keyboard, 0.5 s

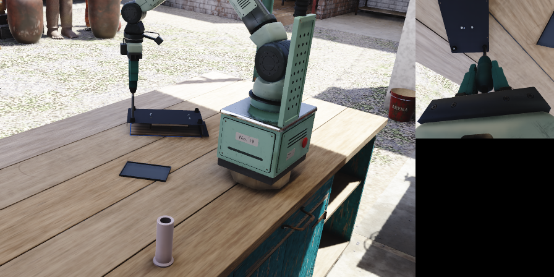R -226 490 1613, 0 100 0, 27 0 -96, 30. Camera 1478, 3 40 91, 100 -8 0

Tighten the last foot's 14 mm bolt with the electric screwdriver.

> d1 f4 x30
